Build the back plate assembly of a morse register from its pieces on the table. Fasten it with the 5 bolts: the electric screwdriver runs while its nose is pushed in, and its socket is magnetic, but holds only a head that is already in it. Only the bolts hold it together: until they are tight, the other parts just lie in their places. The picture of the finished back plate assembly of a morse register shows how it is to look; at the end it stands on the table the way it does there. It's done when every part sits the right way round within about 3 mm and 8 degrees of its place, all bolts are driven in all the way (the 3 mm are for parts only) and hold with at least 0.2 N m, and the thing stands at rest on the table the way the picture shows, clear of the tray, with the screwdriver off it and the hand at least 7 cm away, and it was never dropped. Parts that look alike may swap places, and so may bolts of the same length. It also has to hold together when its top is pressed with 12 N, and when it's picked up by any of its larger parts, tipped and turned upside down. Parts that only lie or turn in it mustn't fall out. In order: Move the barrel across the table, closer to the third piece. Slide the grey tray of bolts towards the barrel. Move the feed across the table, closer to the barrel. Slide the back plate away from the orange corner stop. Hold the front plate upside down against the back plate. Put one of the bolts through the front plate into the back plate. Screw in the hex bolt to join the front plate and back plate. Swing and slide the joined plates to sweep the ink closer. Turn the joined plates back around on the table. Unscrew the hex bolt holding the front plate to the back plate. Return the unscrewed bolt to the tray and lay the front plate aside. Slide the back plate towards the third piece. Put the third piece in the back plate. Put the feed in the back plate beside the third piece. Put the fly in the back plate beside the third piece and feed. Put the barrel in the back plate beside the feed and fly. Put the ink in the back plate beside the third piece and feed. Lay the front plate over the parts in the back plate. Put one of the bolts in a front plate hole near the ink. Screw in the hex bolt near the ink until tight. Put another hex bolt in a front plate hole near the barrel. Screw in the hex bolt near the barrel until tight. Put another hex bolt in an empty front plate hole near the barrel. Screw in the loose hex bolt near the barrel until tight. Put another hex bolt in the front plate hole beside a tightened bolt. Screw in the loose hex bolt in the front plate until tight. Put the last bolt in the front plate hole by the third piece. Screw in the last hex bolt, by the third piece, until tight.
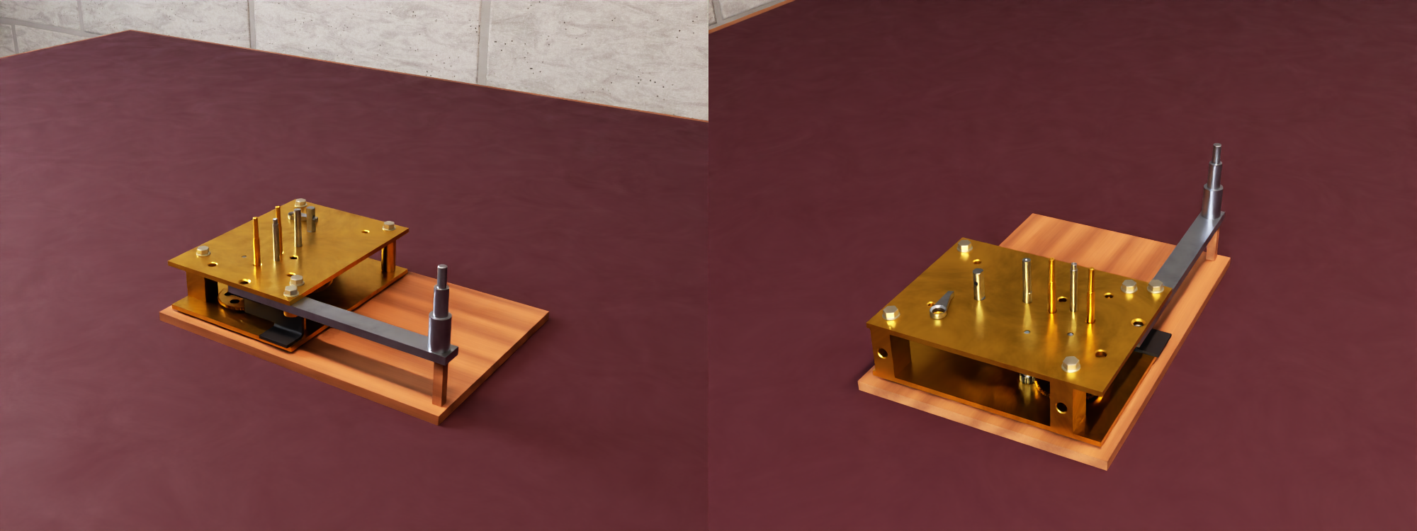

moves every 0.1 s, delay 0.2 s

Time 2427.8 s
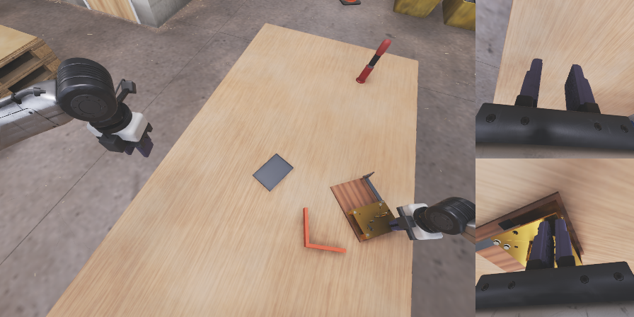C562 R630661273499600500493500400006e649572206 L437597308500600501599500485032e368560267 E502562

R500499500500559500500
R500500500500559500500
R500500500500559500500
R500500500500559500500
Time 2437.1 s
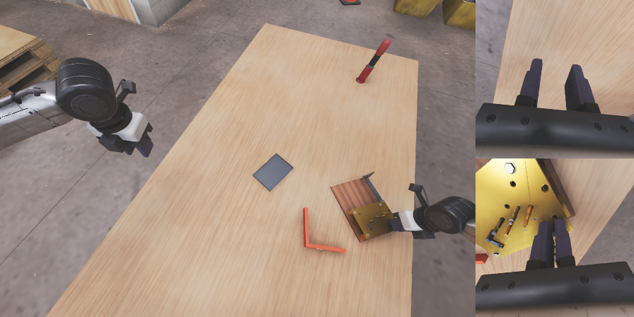C562 R631661273501600500600499497006e649572206 L437597308500600501599500485032e368560267 E502562

R501500500501555500500
R501500500501558500500
R500500500500559500500
R500500500500560500500
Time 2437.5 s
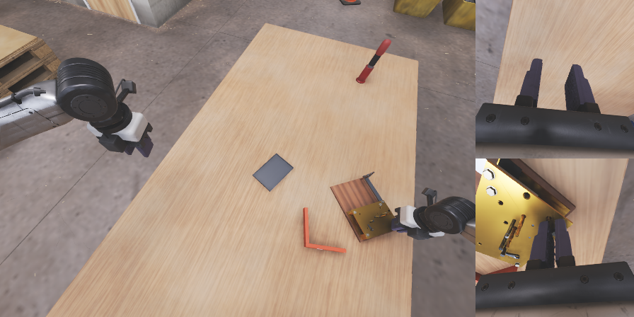C562 R631661273500600500586500450006e649572206 L437597308500600501599500485032e368560267 E502562

R500500500500559500500
R500500500500559500500
R500500500500559500500
R500500500500559500500
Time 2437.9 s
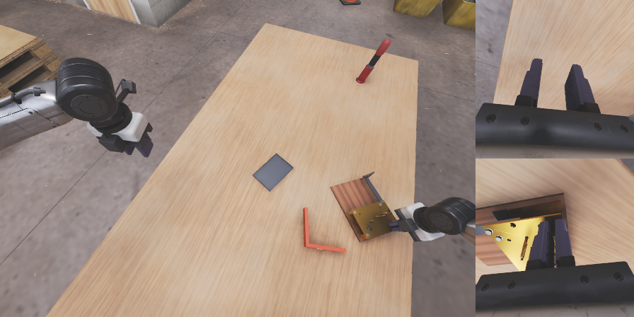C562 R631661273500600500517500401006e649572206 L437597308500600501599500485032e368560267 E502562

R500500501500559500500
R500500501500559500500
R500500501500559500500
R500500500500559500500
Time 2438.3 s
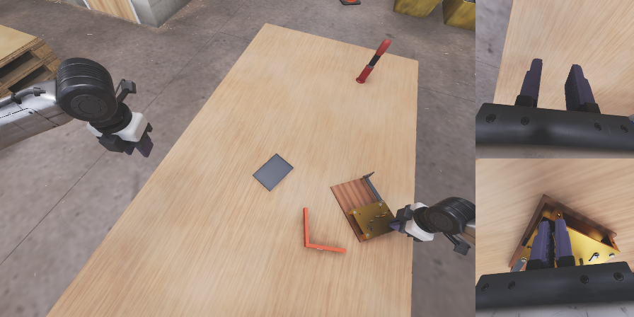C562 R630661273500600500435500424006e649572206 L437597308500600501599500485032e368560267 E502562

R500500500500559500500
R500500500500559500500
R500500500501559500500
R500500500501559500500
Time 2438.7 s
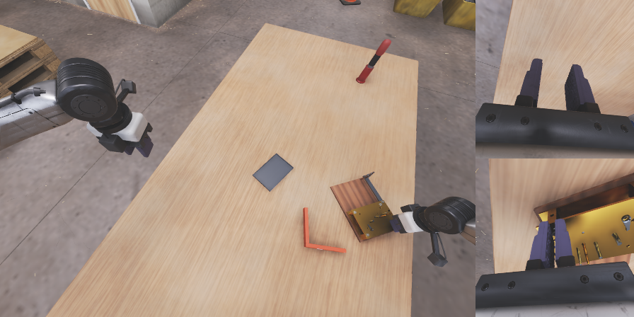C562 R630661273500600500400500501006e649572206 L437597308500600501599500485032e368560267 E502562

R500500500500559500500
R501500500500559500500
R501500500500559500500
R501500500500558500500
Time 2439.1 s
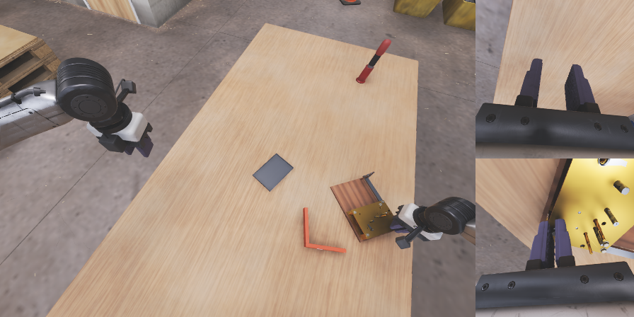C562 R630661273500600501436499577006e649572206 L437597308500600501599500485032e368560267 E502562

R501500500500558500500
R501500500500558500506
R501500500500542500500
R501500500500519499500
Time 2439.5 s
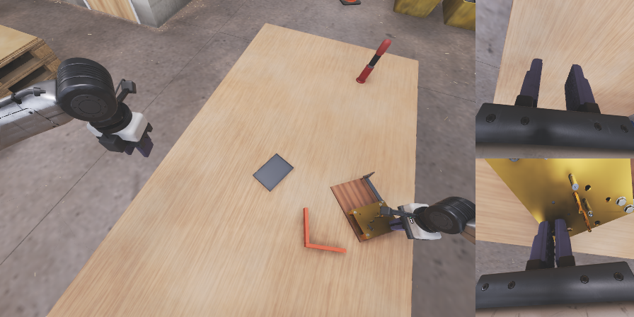C562 R630661273500600500517500598006e649572206 L437597308500600501599500485032e368560267 E502562

hold
hold
hold
hold
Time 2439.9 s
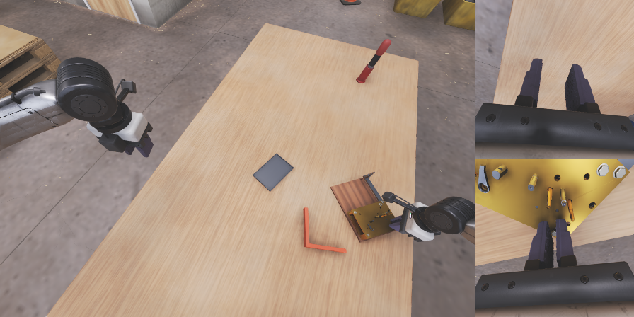C562 R630661273501600500553499585012e649572206 L437597308500600501599500485032e368560267 E502562

hold
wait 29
R500500500500487500500
R500500500500464501500
R499500500500447501500
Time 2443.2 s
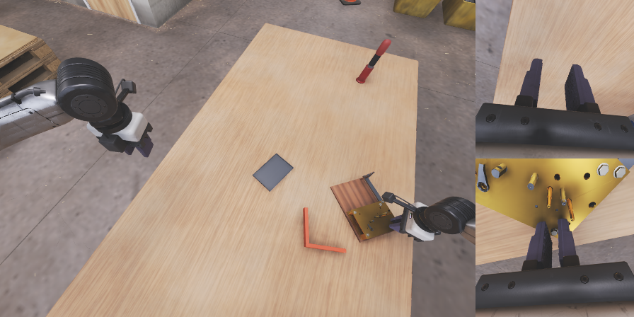C562 R631661273501600500553499585012e649572206 L437597308500600501599500485032e368560267 E502562

R500500500500441500500
R500500500500441500500
R500500500500441500500
R500500500500441500500
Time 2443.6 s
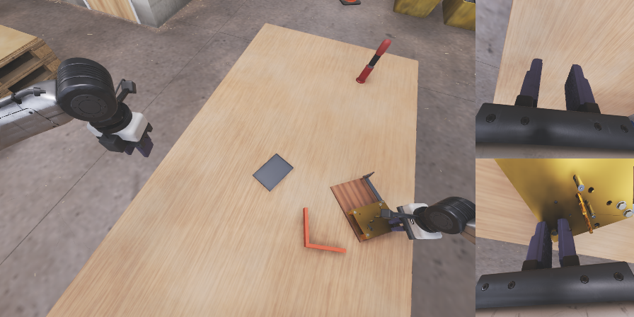C562 R630661273500600501488499599012e649572206 L437597308500600501599500485032e368560267 E502562

R500500500500441500500
R500500500500441500500
R500500500500441500500
R500500500500441500500
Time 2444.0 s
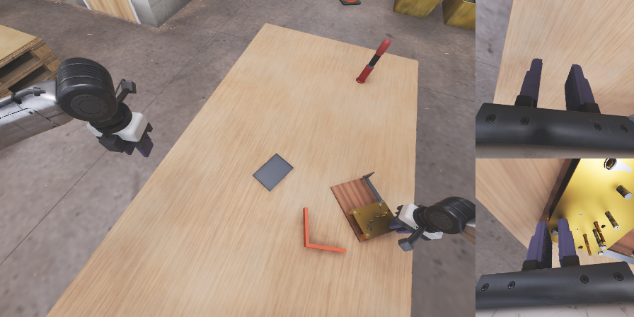C562 R630661273500600500416499555012e649572206 L437597308500600501599500485032e368560267 E502562

R500500500500441500500
R500500500500441500500
R500500500500441500500
R500500500500441500500
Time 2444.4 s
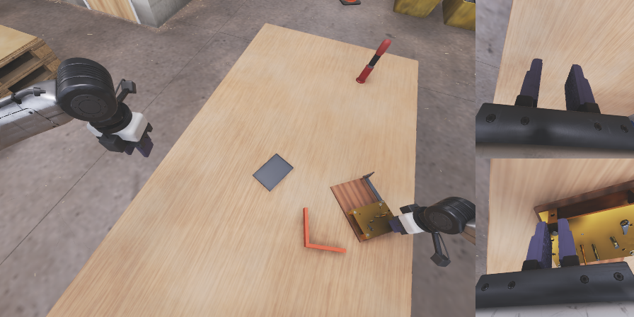C562 R630661273499600500404499471012e649572206 L437597308500600501599500485032e368560267 E502562

R500500500500441500500
R500500500500441500500
R500500500500442500500
R500500500500442500500
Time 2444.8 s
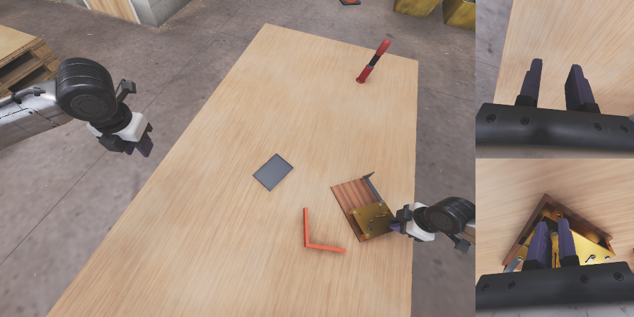C562 R630661273500600500461500408012e649572206 L437597308500600501599500485032e368560267 E502562

R500500500500441500500
R500500500500441500500
R500500500500441500500
R500500500500441500500
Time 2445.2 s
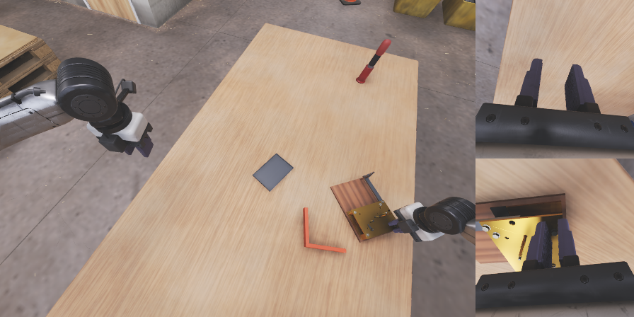C562 R631661273500600499545499411012e649572206 L437597308500600501599500485032e368560267 E502562

R500500500500441500500
R500500500500454500497
R500500500500477500505
hold
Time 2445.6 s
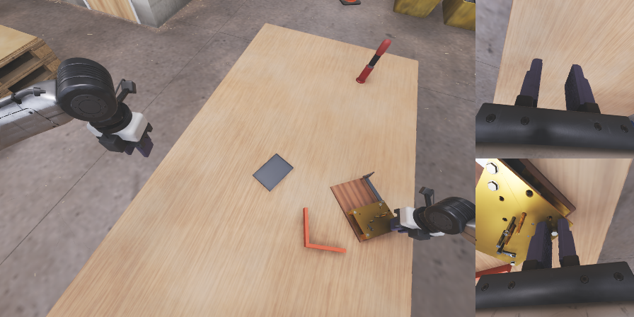C562 R631661273501600500597499477012e649572206 L437597308500600501599500485032e368560267 E502562

hold
R500500500500501500497
hold
hold
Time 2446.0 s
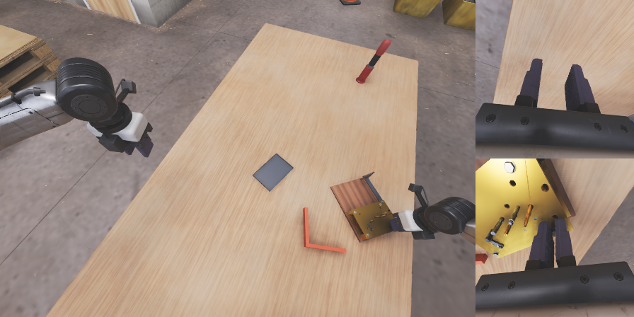C562 R631661273501600500600499497007e649572206 L437597308500600501599500485032e368560267 E502562

hold
R500500500500513500500
R500500501500536500500
R500500501500552500500
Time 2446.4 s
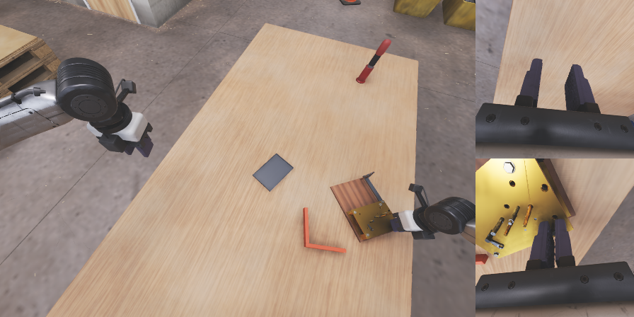C562 R631661273501600500600499496006e649572206 L437597308500600501599500485032e368560267 E502562

R501500501500558500500
R501500501501559500500
R501500501501559500500
R501500501500559500500
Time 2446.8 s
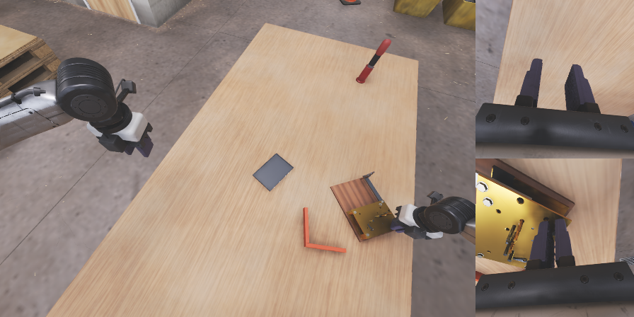C562 R631661273500600499576499435006e649573206 L437597308500600501599500485032e368560267 E502562

R501500501500559500500
R501500501500559499500
R501500500500559499500
R500500500500559500500
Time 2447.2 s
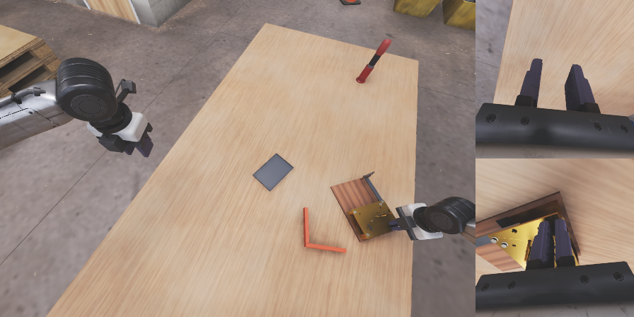C562 R630661273499600500499500400006e649572206 L437597308500600501599500485032e368560267 E502562

R500500500500559500500
R500500500500559500500
R500500500500559500500
R500500500500559500500
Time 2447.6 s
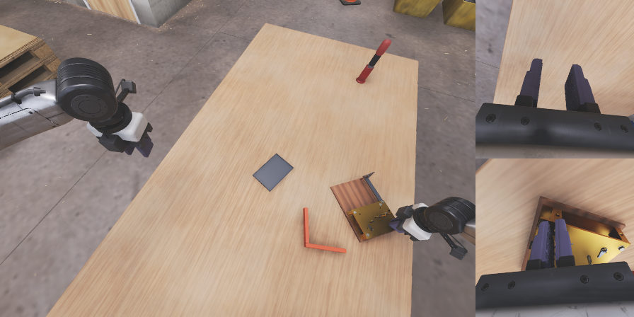C562 R630661273500600500423499436006e649573206 L437597308500600501599500485032e368560267 E502562

R500499500500559500500
R500499500500558500500
R500499500500559500500
R500499500500559500500
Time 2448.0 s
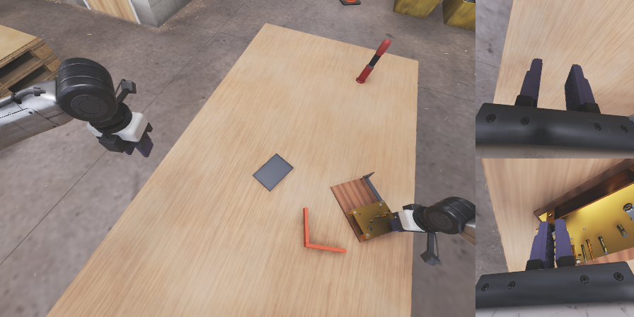C562 R630661273500600500402500518006e649573206 L437597308500600501599500485032e368560267 E502562

R500499500500559500500
R500499500500559500500
R500499500500559500500
R500499500500559500500
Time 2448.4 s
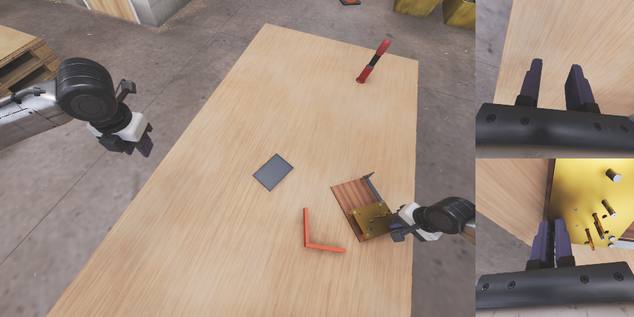C562 R630661273500600500451500587006e649573206 L437597308500600501599500485032e368560267 E502562

R500499500500559500500
R500499500500546500506
R500499500500523500500
hold
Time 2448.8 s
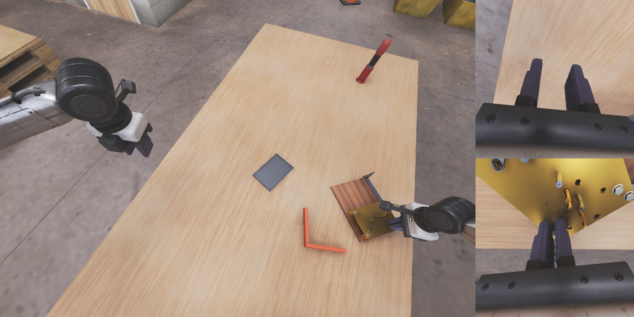C562 R630661273500600500535500594006e649573206 L437597308500600501599500485032e368560267 E502562

hold
R500499500
hold
hold
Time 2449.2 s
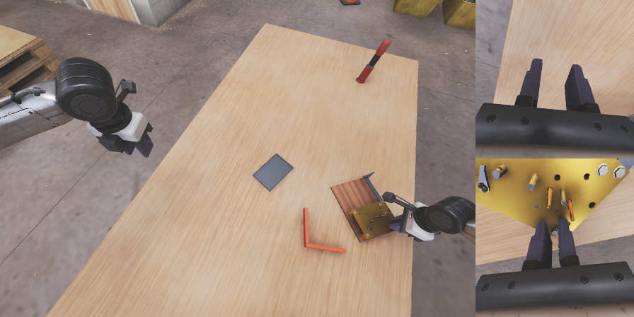C562 R630661273500600500553500585012e649573206 L437597308500600501599500485032e368560267 E502562

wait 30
R500500500500494500500
R500501500501473500500
R500501500501453500500
R500501500500443500500
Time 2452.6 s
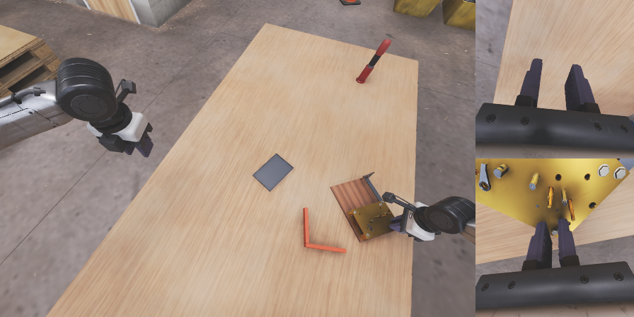C562 R630661273500600500550500587012e649573206 L437597308500600501599500485032e368560267 E502562

R500500500500441500500
R500500500500441500500
R500500500500441500500
R500500500500441500500
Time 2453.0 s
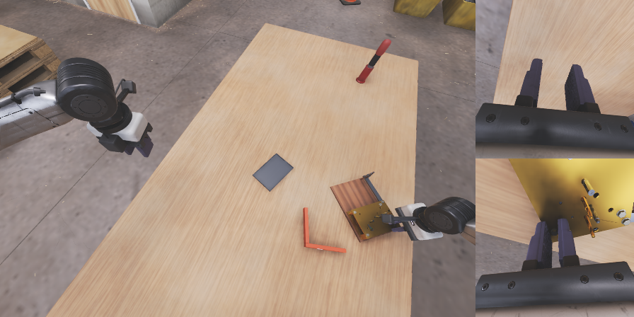C562 R630661273500600501475499597012e649573206 L437597308500600501599500485032e368560267 E502562

R500500500500442500500
R500500500500441500500
R500500500500441500500
R500500500500441500500
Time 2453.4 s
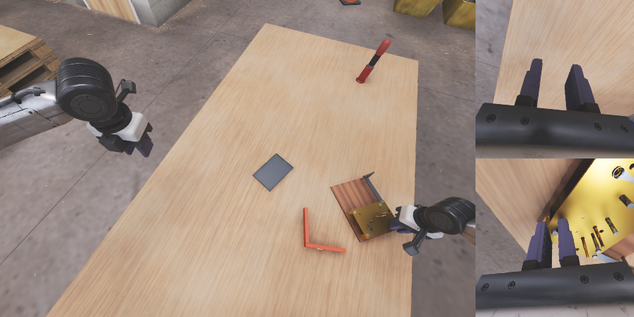C562 R630661273499600501410499544012e649573206 L437597308500600501599500485032e368560267 E502562

R500500500500441499500
R500500500500441499500
R500500500500441500500
R500500500500441500500
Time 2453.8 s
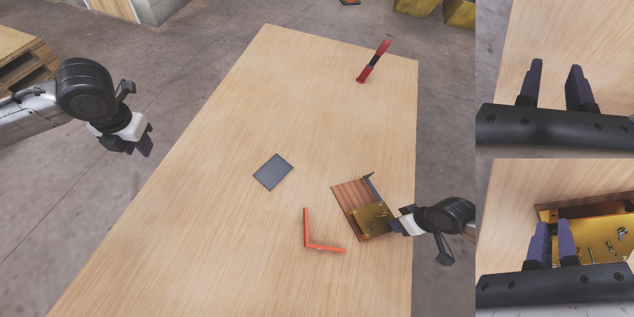C562 R630661273500600500409500459012e649573206 L437597308500600501599500485032e368560267 E502562

R501500500500441500500
R500500500500441500500
R500501500500441500500
R500501500500442500500
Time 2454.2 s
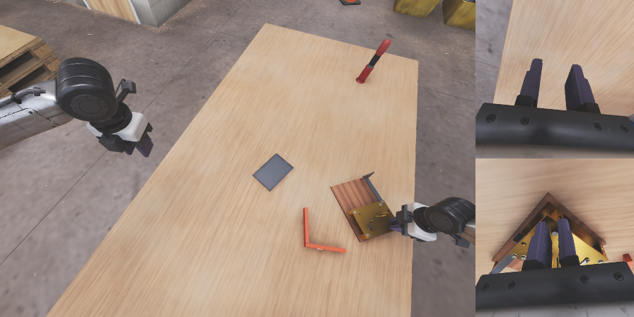C562 R630661273500600500473500404012e649573206 L437597308500600501599500485032e368560267 E502562

R500500500500441500500
R500500500500441500500
R500500500500441500500
R500500501500441500500
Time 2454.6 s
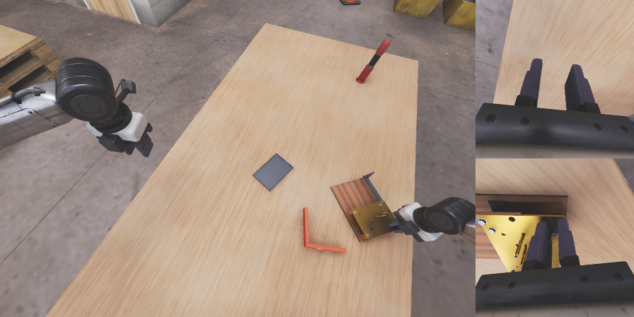C562 R631662273500600500556500417012e649573206 L437597308500600501599500485032e368560267 E502562

R500500501500447500497
R500500501500468500505
R500500500500489500500
hold
